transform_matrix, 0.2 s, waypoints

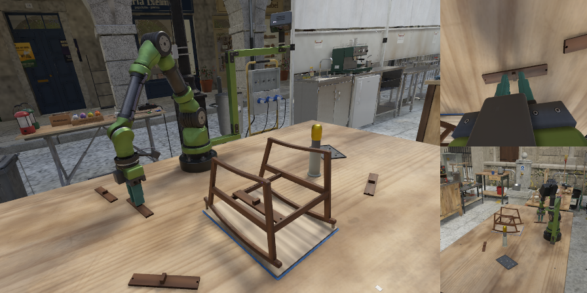R 183 -292 32, 0 0 -100, -96 -28 0, 22. Camera 871 -317 416, -84 41 -35, 47 88 -9
matrix: 0.276 -0.961 -0.001 0.183 -0.961 -0.276 0.000 -0.292 -0.001 0.001 -1.000 0.032; gripper: 0.022

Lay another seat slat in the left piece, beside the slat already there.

matrix: 0.277 -0.961 0.000 0.182 -0.961 -0.277 -0.001 -0.292 0.001 0.000 -1.000 0.025
